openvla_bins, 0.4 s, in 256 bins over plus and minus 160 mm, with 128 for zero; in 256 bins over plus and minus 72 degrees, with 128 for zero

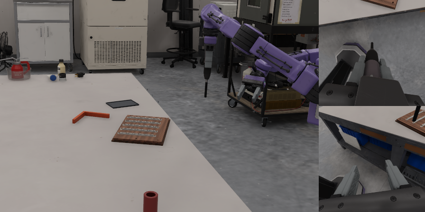R 394 -38 1965, -46 70 -54, -85 -18 49, 60. L 210 -182 1876, -4 95 30, 8 -29 95, 32. Base. Camera 667, 4 -96 -29

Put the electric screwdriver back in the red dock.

109 134 107 128 120 126 161 112 137 96 128 120 125 59 166 130 141
